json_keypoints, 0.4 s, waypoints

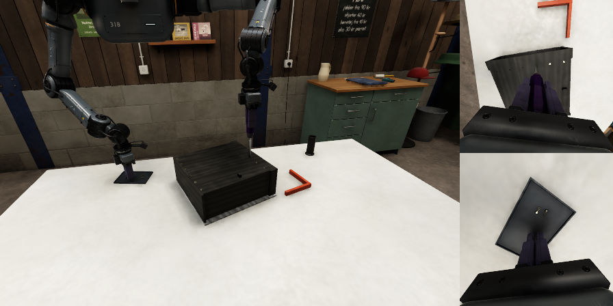R 250 -132 25, -1 -1 -100, 91 41 -1, 7. L 439 379 281, 0 0 -100, 99 -10 0, 27. Base. Camera 1208 74 581, -85 24 -46, 28 96 -2
{"right": {"points": [251.0, -130.4, 145.4, 237.6, -137.1, 25.6, 261.9, -126.2, 25.2]}, "left": {"points": [439.5, 378.9, 401.4, 462.7, 376.7, 281.3, 415.6, 381.6, 281.5]}, "base": [0.0, 0.0, 0.000]}

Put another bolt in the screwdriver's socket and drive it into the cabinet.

{"right": {"points": [247.6, -129.1, 138.5, 234.0, -135.9, 18.7, 258.5, -124.9, 18.4]}, "left": {"points": [438.4, 379.2, 395.8, 448.4, 378.5, 275.8, 428.5, 380.6, 275.8]}}
